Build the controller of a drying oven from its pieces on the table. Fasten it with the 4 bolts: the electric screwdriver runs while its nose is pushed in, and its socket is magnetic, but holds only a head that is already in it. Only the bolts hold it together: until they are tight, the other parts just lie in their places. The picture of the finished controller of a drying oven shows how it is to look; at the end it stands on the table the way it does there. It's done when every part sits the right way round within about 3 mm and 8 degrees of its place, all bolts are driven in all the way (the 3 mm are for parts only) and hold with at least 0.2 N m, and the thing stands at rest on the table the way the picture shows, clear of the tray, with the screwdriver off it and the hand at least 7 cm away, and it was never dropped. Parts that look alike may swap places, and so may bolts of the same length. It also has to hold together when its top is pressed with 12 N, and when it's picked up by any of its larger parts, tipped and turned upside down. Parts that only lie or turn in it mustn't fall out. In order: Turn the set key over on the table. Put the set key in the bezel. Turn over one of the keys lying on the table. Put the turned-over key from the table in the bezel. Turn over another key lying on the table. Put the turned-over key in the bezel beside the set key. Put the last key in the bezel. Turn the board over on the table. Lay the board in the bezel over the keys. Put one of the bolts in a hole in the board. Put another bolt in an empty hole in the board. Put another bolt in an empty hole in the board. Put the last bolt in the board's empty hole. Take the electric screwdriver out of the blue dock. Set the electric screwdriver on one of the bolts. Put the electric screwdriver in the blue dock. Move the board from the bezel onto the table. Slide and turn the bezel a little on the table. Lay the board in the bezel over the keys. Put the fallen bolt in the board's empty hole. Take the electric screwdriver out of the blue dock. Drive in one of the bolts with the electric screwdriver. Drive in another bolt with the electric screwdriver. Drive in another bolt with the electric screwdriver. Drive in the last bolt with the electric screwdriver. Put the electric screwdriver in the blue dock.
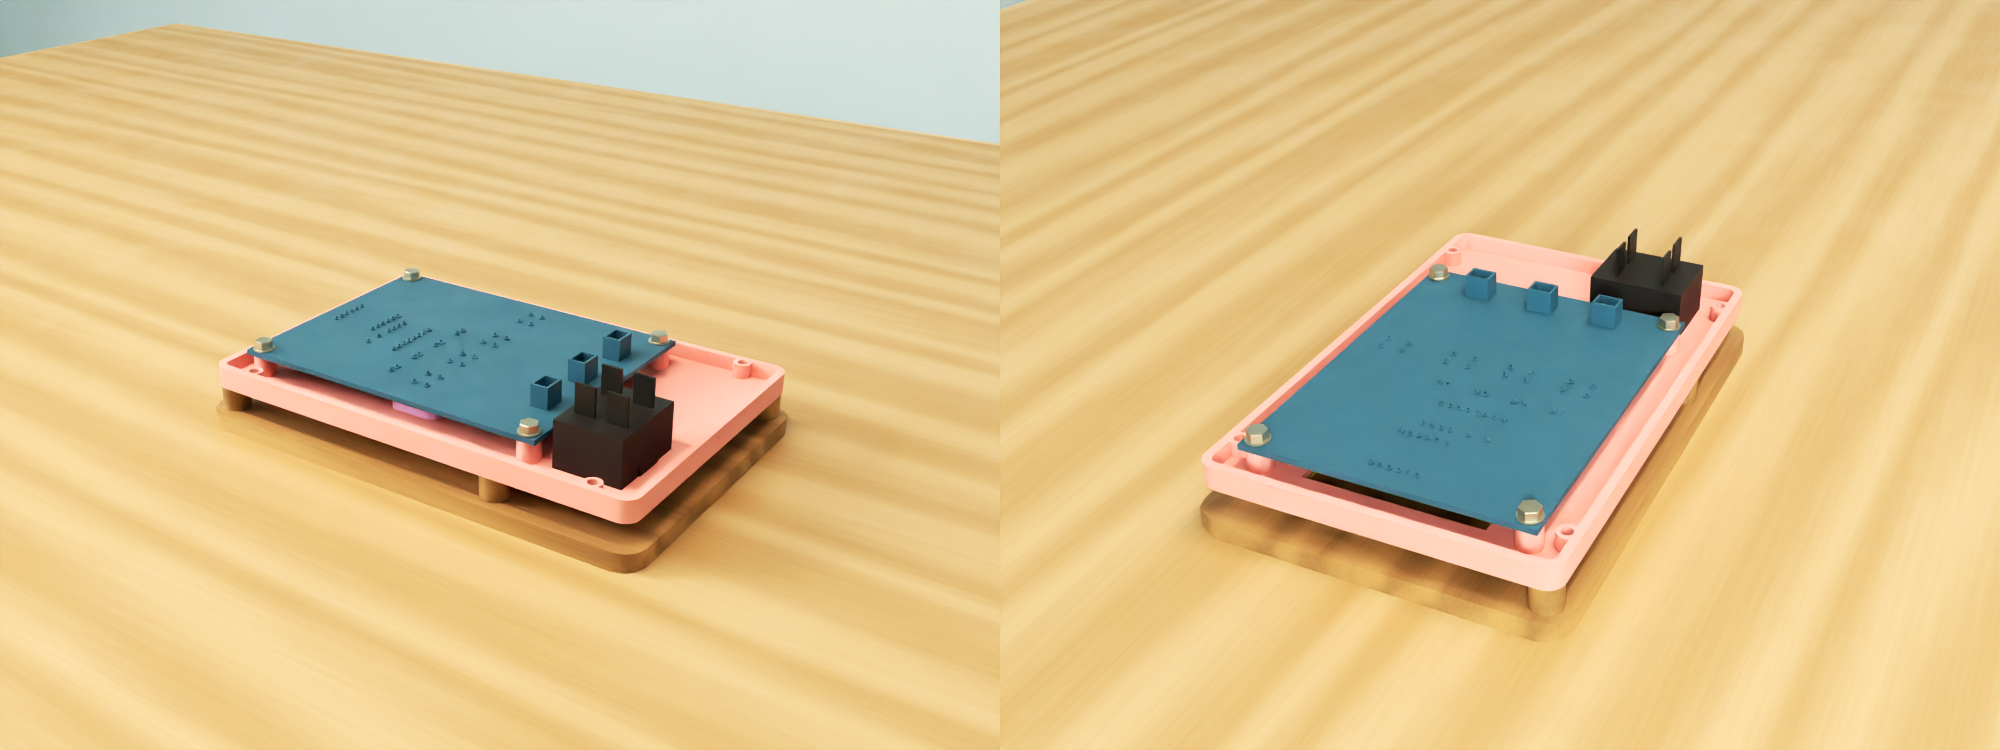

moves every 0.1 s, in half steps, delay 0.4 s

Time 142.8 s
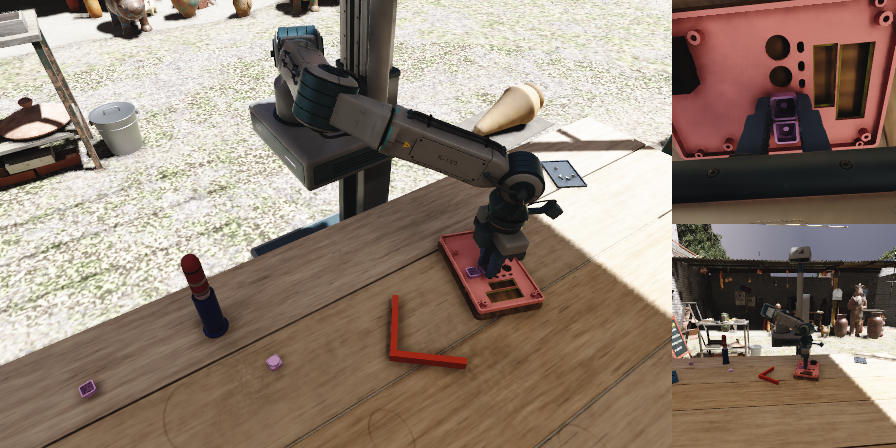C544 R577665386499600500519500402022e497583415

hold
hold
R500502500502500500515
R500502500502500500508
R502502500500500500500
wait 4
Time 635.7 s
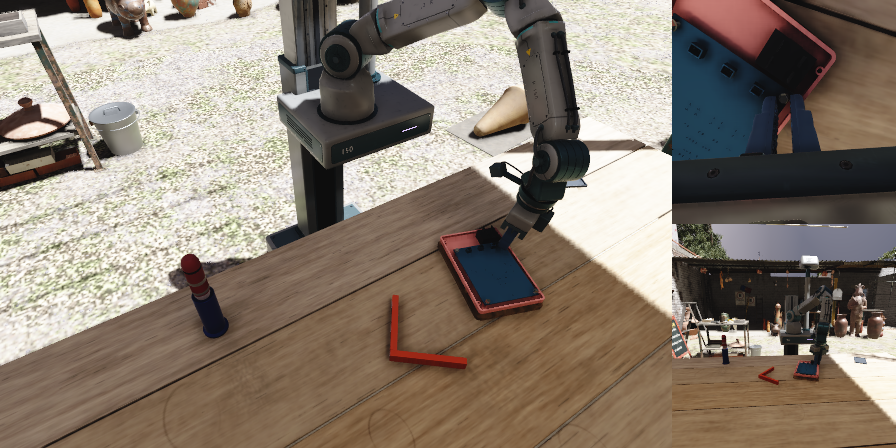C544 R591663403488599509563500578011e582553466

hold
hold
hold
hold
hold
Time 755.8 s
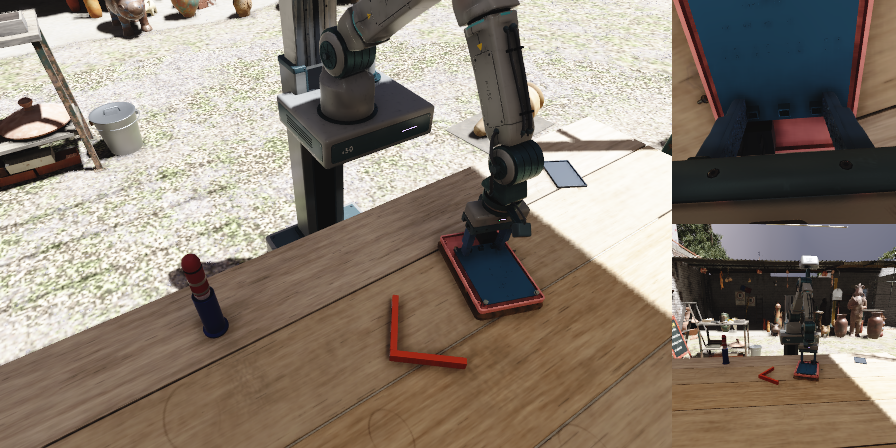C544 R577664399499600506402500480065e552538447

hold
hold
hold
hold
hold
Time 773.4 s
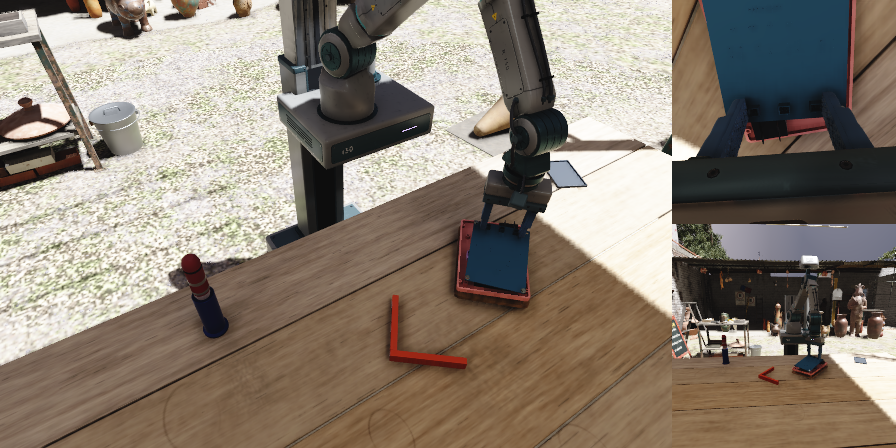C544 R588652403502600502412500547064e559533459

R524556507500538500500
R515564502498522499500
R503504495500500500500
R502504497
hold
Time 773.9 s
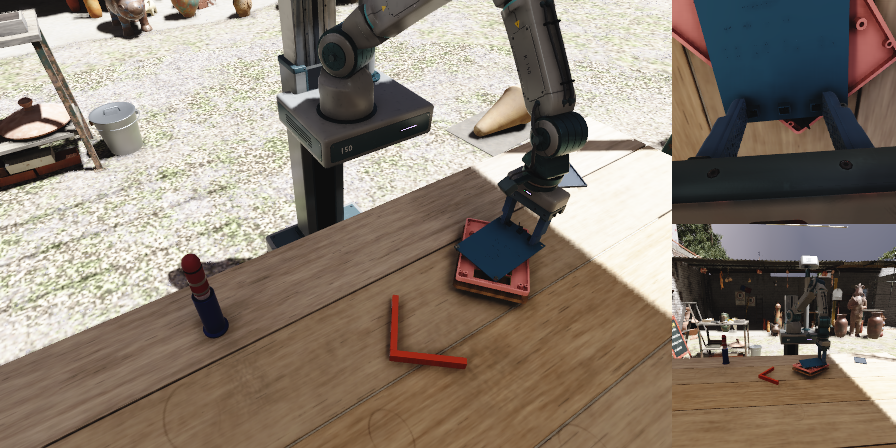C544 R597656406500600500451500587065e570539464

hold
hold
hold
R497504501
R497502501
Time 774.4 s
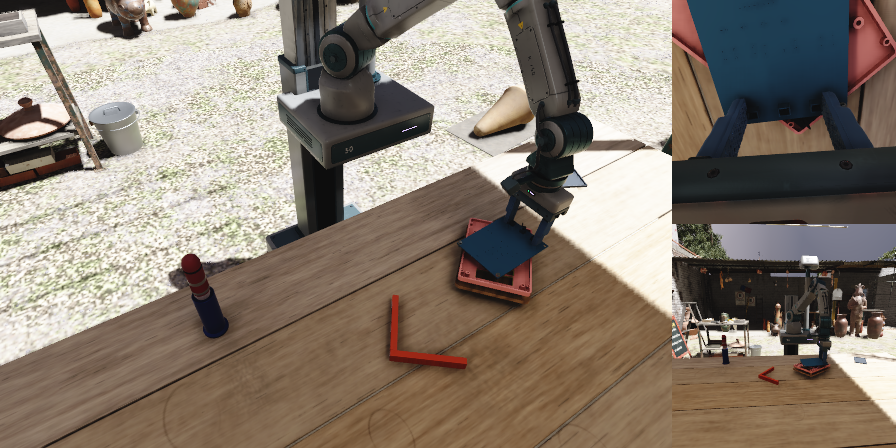C544 R598656405500600501452499588064e570540464

hold
R500502500
R500502500
hold
hold
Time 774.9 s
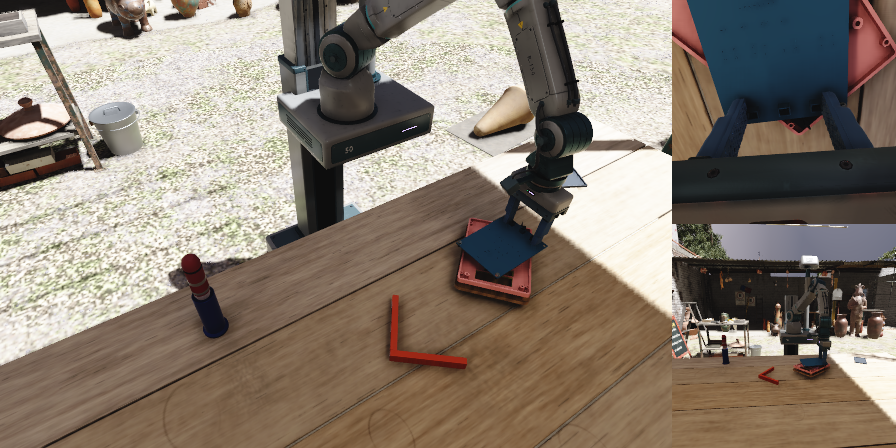C544 R597656405500600501452499588064e570539464

hold
hold
hold
hold
hold
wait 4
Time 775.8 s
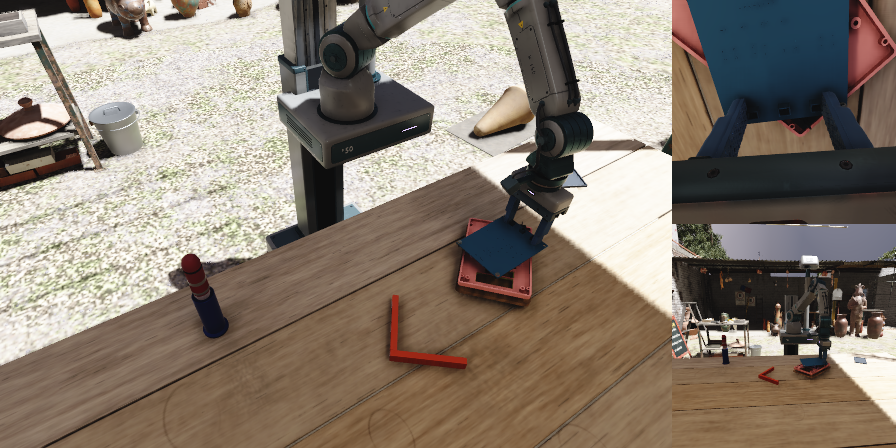C544 R597656405500600501452499588064e570539465

hold
hold
hold
hold
hold
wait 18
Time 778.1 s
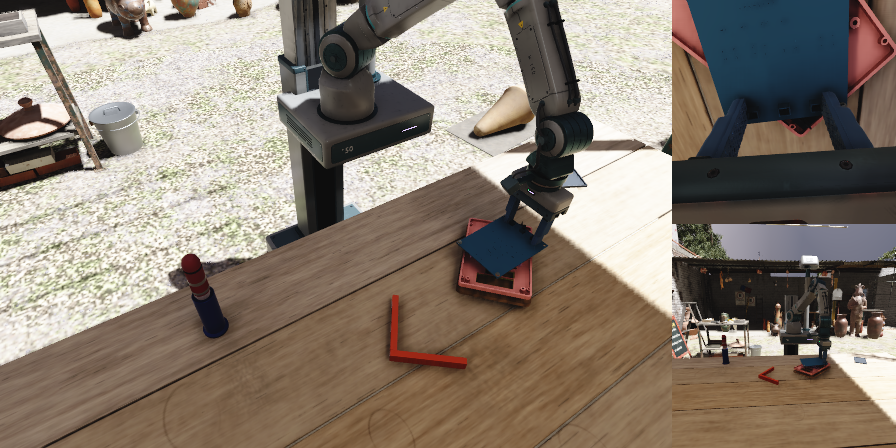C544 R598655405500600501452499588064e570539465

hold
hold
hold
hold
hold
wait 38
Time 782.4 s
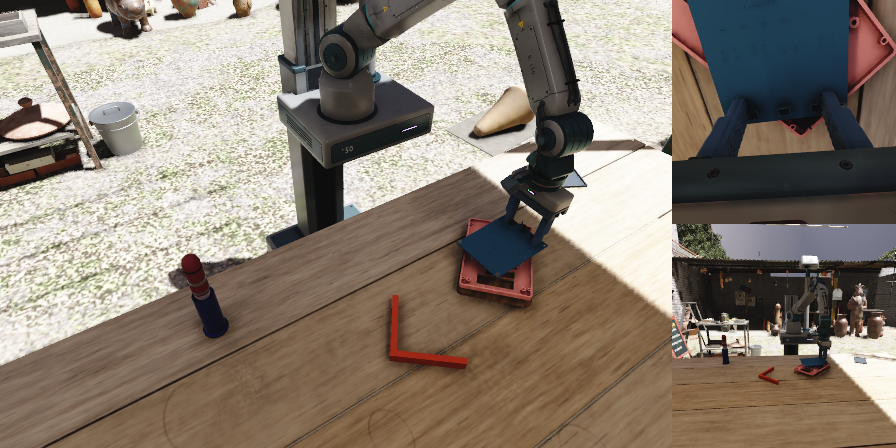C544 R598655405500600501452499588064e570539465

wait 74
R500502500
R498500499
R498494499
R498488499
R499478502
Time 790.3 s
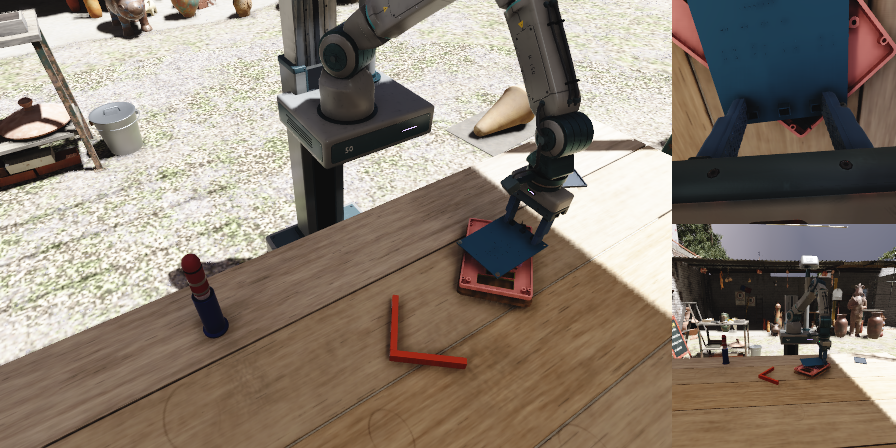C544 R598655405500600501452499588064e570539465

R499474502
R498470499
R497468498500498500500
R492468493500492500500
R486474488499484502500
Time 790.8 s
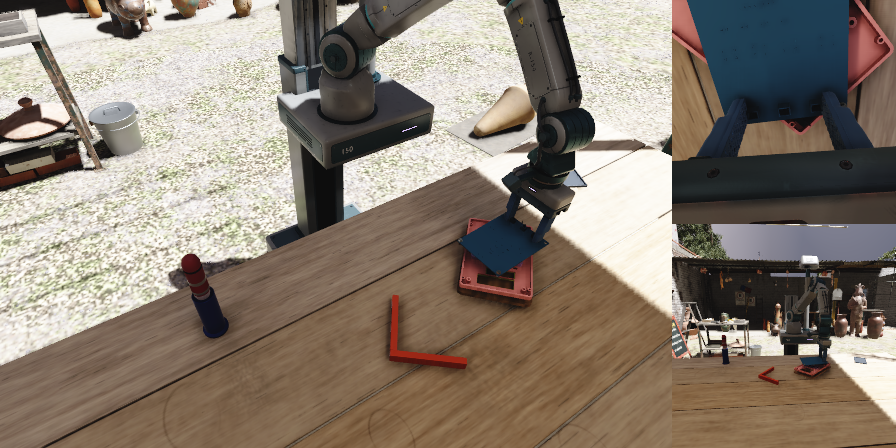C544 R598652405500600501451499587064e569537466

R480484479499474502500
R475492472498466503500
R471496467496462502500
R469498466496460502500
R466500467497458501500
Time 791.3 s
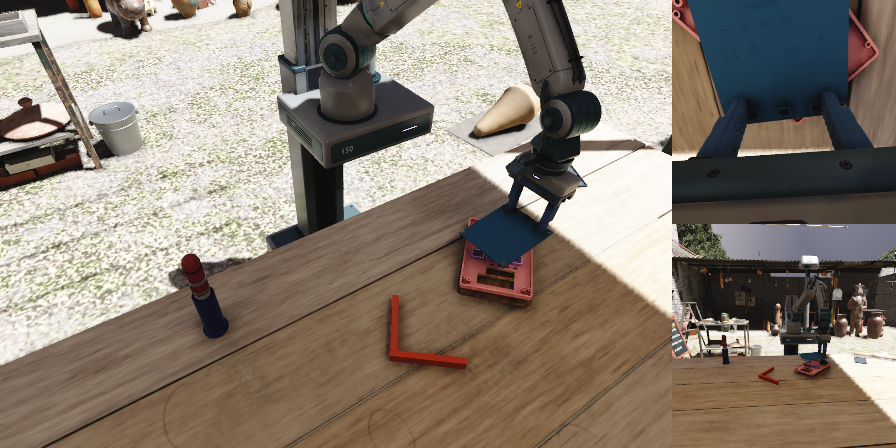C544 R595645403499600500444499583064e565534466

R465500468497458501500
R469500470496464500500
R473500475496468500500
R482500483497476501500
R488498489499486502500
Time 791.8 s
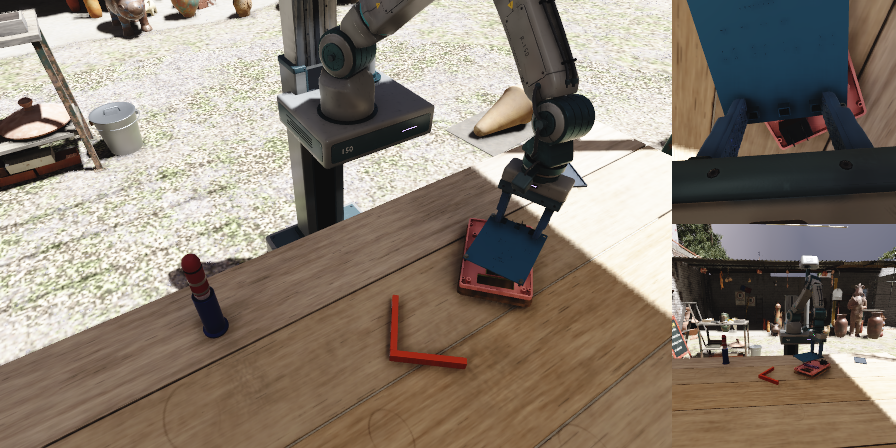C544 R587644394498600497418500557064e560533460

hold
R499500497
hold
R500500500
hold
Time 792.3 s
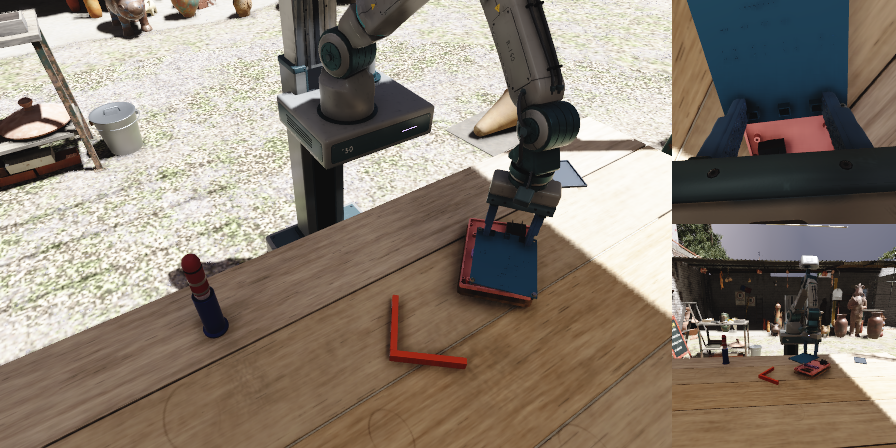C544 R582644389498600495407500537064e556532457

R500498500498498499500
R500500500
R499500502500500500500
hold
hold
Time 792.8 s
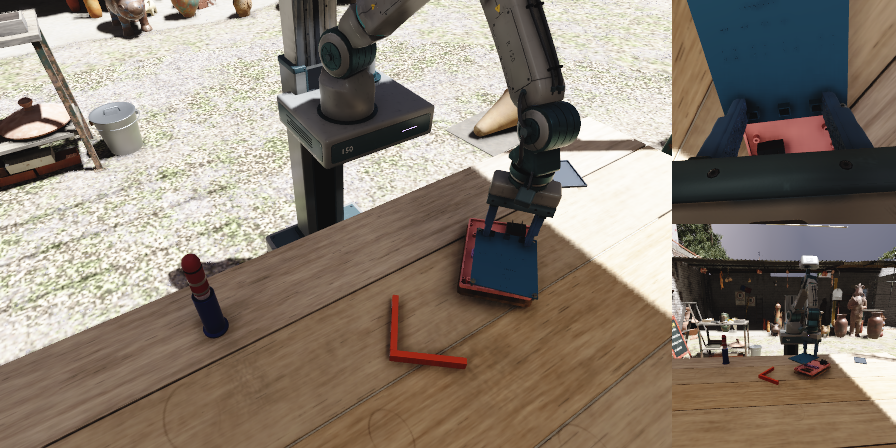C544 R582644389498600495407500537064e556533457

hold
hold
hold
hold
hold
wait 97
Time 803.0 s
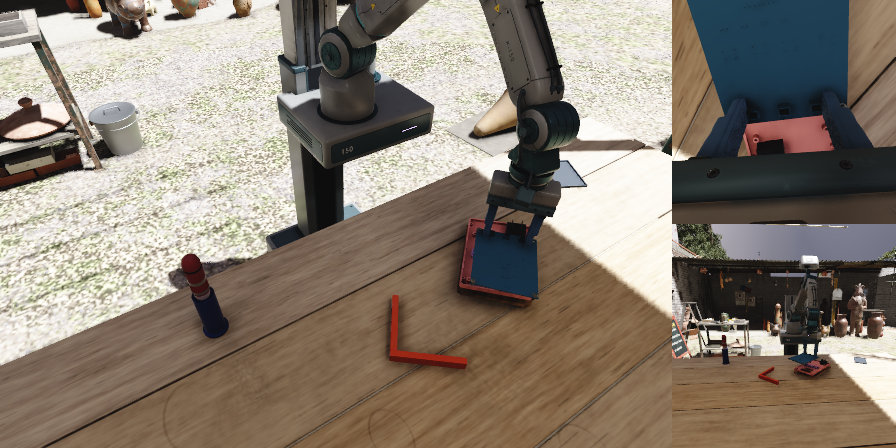C544 R582644389498600494407501537064e556532457

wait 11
R493500500500498500500
R485500503
R469500510500494500500
R456500516500490500500
R441500519500488500500
R428500516500486500500
R424502519500484500500
R425502521500484500500
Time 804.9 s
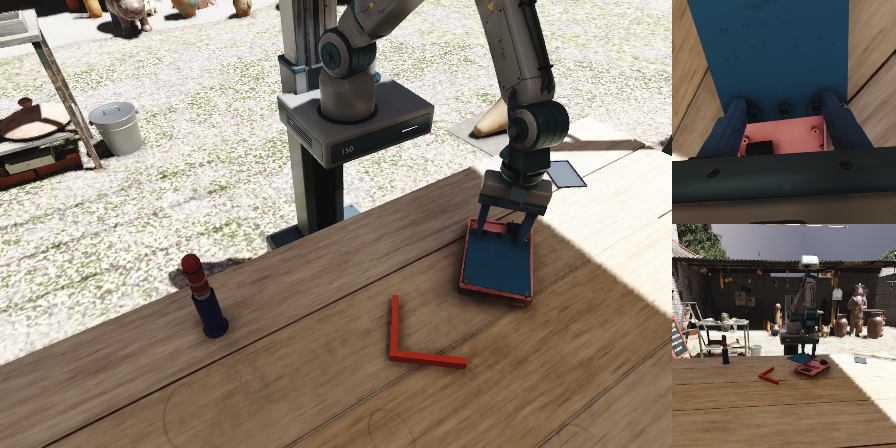C544 R576645391499600495405501533064e553530458

R425500521500486500500
R425500521502486501500
R425502521502486501500
R425502521499484502500
R424502519499484502500
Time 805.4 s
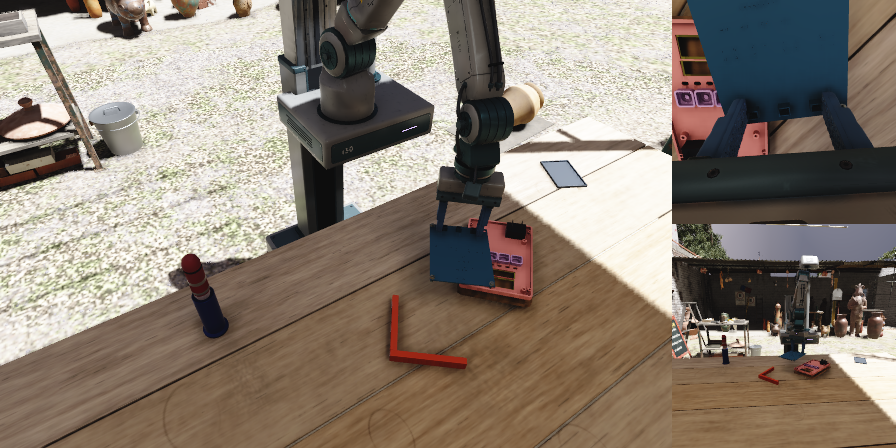C544 R556645396500600494402501519064e541523459

R426502520500486500500
R426502520500486500500
R428502521500484500500
R428500521502484501500
R428502521502486501500
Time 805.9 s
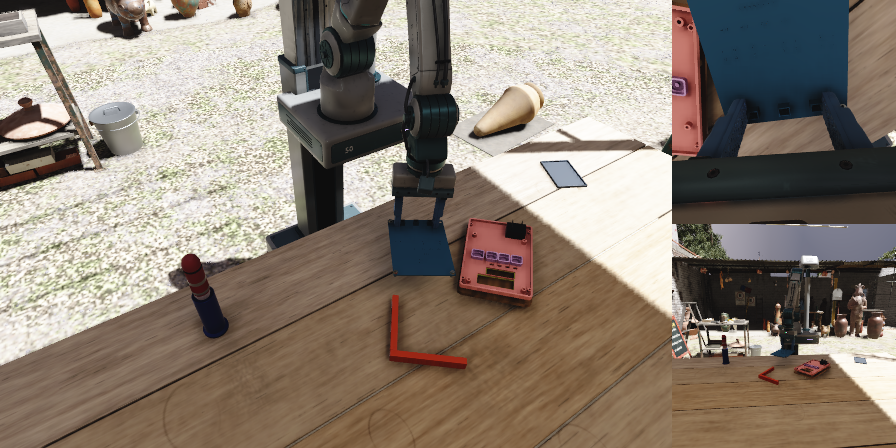C544 R536646402500600495400500505064e530518460

R428504521500486500500
R433508519500486500500
R447516516500490500500
R461524512500492500500
R477534508
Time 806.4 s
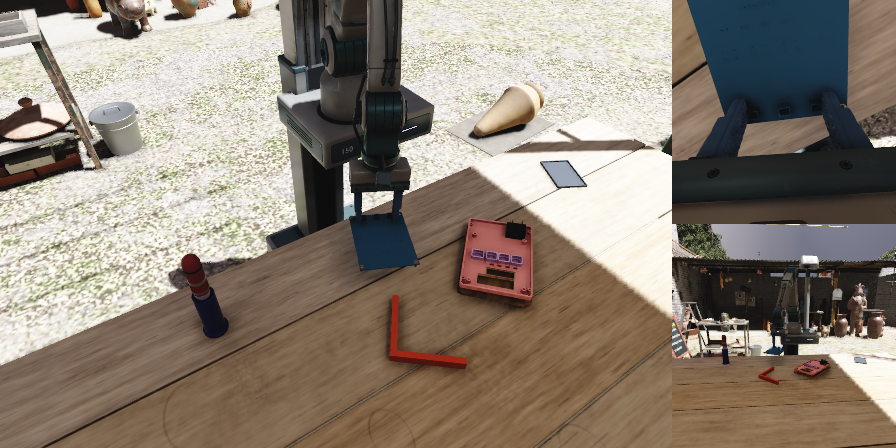C544 R519646407501600495400500493064e520516460

R489542503
R497548501
R498548499
R500544500
R500540500
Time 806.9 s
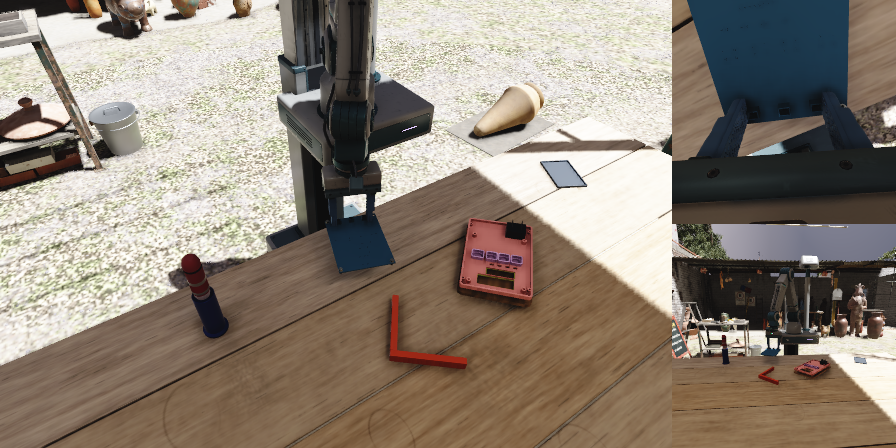C544 R507654410501600496401500485064e512518455

R502532501
R500524500
R500514500
R502506501
R502502501
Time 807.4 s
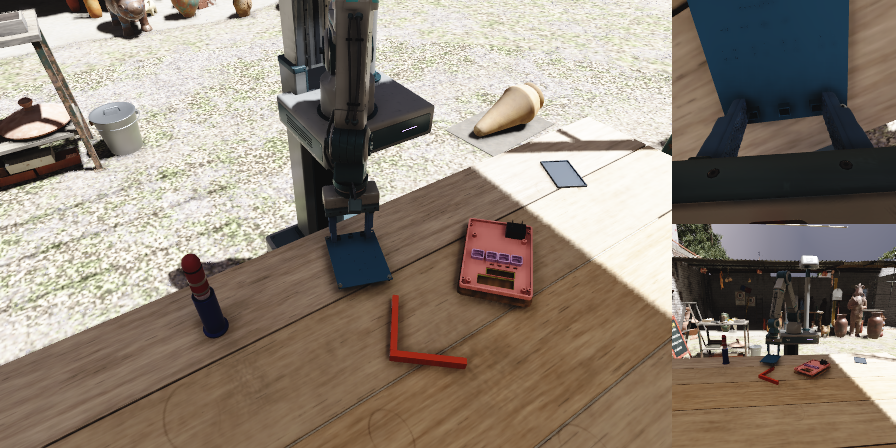C544 R507665410501600496401500485064e511525446

hold
hold
hold
hold
hold
hold
